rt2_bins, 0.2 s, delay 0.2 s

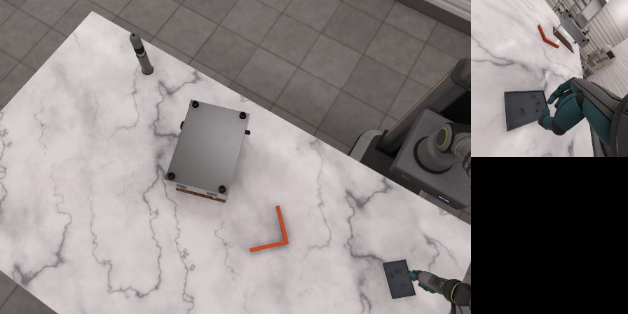R 532 92 833, 0 0 -100, -16 -99 0, 4, tips 15 28 91, 15 51 92, 5 36 62. Base. Camera 839 -379 2072, -27 -17 -95, -54 84 0

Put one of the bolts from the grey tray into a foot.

0 128 129 113 128 128 128 245 128 128 128 128 128 128 128 128 128 128 128 128
